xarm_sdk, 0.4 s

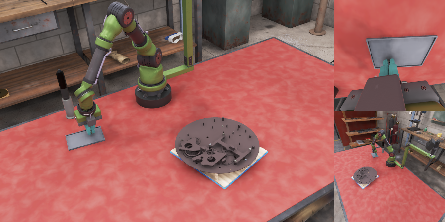R 84 -341 20, -26 0 -97, -1 -100 0, 6. Camera 1238 -579 917, -72 37 -59, 50 87 -6
arm.set_servo_cartesian([83.9, -340.9, 19.8, 179.8, 14.9, -0.9])
arm.set_gripper_position(56)

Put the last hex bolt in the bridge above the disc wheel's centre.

arm.set_servo_cartesian([84.1, -339.6, 17.3, 180.2, 15.1, -0.8])
arm.set_gripper_position(0)
